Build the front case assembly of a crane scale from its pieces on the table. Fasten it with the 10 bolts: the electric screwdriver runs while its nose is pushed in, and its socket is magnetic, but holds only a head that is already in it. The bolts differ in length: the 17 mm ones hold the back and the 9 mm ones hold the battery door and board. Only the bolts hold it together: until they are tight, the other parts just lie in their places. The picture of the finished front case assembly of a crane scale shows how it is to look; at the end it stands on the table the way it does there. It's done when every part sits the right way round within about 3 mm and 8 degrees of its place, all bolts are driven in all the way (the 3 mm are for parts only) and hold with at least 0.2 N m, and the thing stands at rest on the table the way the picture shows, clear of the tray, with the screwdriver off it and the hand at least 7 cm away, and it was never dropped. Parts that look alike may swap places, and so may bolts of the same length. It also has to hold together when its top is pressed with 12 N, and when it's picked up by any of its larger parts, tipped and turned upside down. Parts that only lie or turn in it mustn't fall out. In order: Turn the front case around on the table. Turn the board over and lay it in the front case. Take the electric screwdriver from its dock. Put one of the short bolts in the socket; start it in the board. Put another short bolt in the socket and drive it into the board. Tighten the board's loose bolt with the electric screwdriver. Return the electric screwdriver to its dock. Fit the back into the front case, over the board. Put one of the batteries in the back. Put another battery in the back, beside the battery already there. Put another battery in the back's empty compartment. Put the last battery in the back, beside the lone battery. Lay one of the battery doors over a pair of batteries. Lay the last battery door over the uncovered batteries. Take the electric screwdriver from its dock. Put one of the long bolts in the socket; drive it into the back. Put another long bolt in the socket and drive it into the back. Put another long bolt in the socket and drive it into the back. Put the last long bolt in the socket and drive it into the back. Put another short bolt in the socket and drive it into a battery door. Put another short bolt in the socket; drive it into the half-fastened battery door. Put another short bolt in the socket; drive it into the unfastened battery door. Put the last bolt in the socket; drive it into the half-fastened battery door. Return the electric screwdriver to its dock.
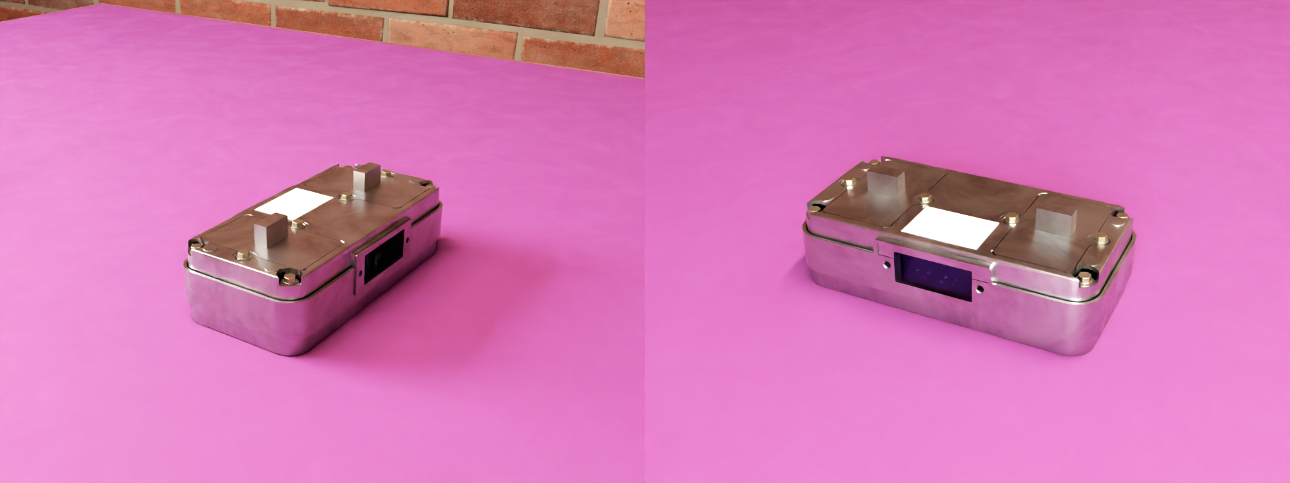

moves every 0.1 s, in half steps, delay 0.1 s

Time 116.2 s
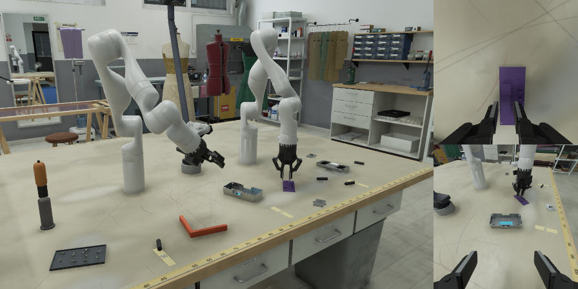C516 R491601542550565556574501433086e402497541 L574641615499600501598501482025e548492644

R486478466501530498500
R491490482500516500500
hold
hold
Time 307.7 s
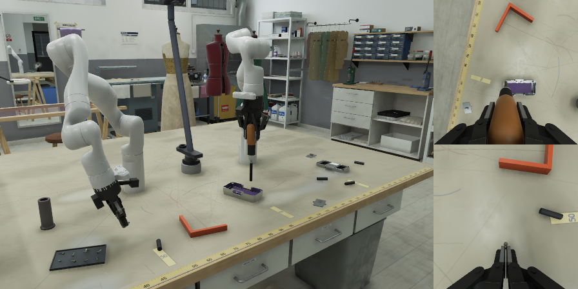C516 R424637506529593520555501416002e373506538 L529583566499600498421501561036e521494644

R570500581520490474500
R570502583520488474500
R568502582517488475500
R569500581519490476500
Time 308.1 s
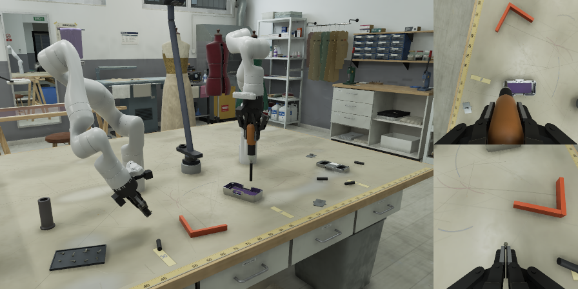C516 R439638523543583536562502421002e368513533 L529583566499600498421501561036e521494644

R569500581519490476500 L489498503500502500500
R568500582521488477500 L475498509500506500500
R568500582521488477500e497564453 L453496516500514500500
R569498581521490477500 L436496523500520500500
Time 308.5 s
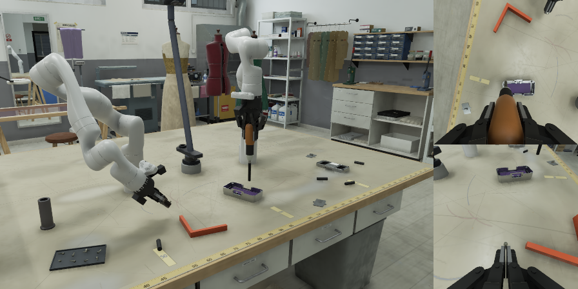C516 R452638539551571549568502426002e365522527 L527583567499600498422500562036e520493645

R567500580521490477500 L417496529500524500500
R566500581522488480500 L409496532499526497500
R566498581522488480500 L406496534501528498500
R565498583522490480500 L403496535500530500500
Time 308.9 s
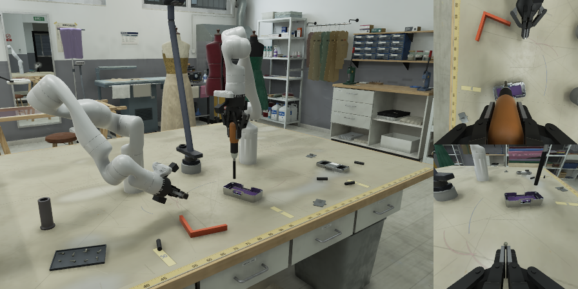C516 R467638556557553563574501433002e367539516 L511582572499600498434501575036e515491651

R562498577521490482500 L412496531500526500500
R557500568519492485500 L420500528500522500500
R544500550515494488500 L444510521502516501500
R529500535512496490500 L467516512501510503500
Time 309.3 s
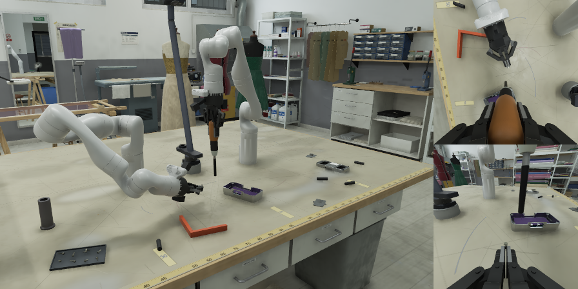C516 R482638574557533576580501440002e375564505 L489583580499600498451501587036e509490656

R516500517e515524492 L489514503
hold
hold
R498500499500500500500
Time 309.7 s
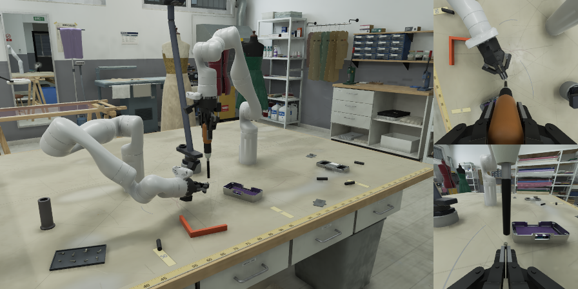C516 R485638578557528577580501441002e377567504 L487585581498600499453500588036e508491656

R500500500
hold
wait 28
L496500498500510500500
L491500495500524500500
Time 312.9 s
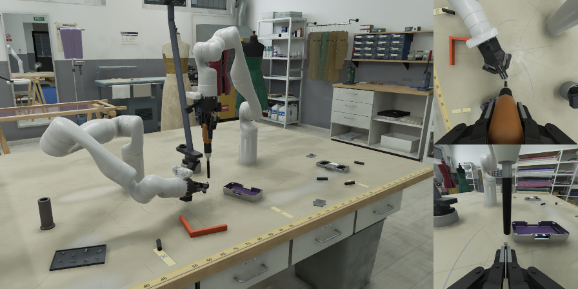C516 R485638578557528577580501441002e377567504 L487585581498600499454500589036e508491656

L494502495500532500500
L497502496500534500500
L500502500500534500500
L497500501500536500500
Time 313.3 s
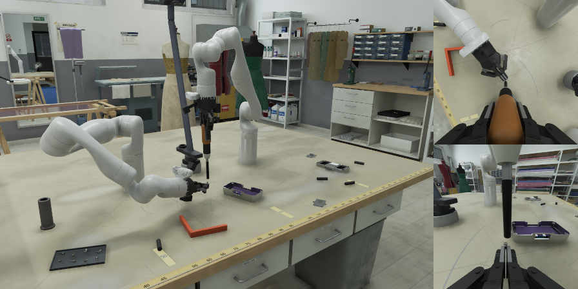C516 R485638578557528577580501441002e377567504 L485586580498600499476500597036e509491654

L500500500500534500500
L501500498500534500500
L500500500500534500500
L500500500500534500500
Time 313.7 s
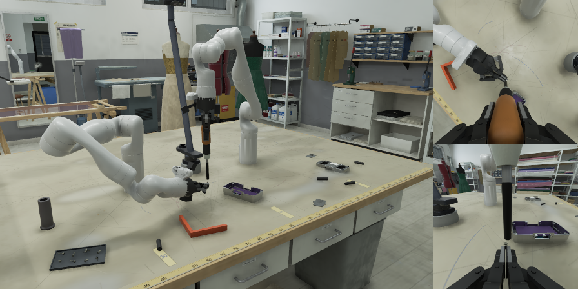C516 R485638578557528577580501441002e377567504 L485586580498600500502500600036e511491653

L500500500500534500500
L500500500500536500500
L500500500500536500500
L500500500500534500500
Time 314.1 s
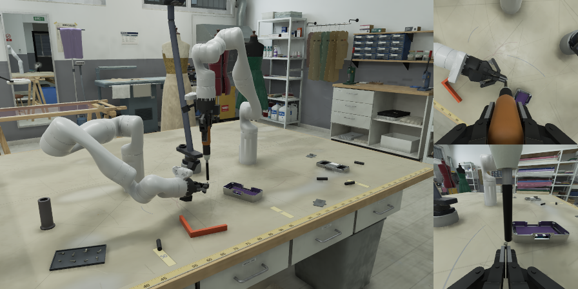C516 R485638578557528577580501441002e377567504 L485587580498600500529500596036e513491652

L500500500499534502500
L498500499499534502500
L500500500500522500500
hold
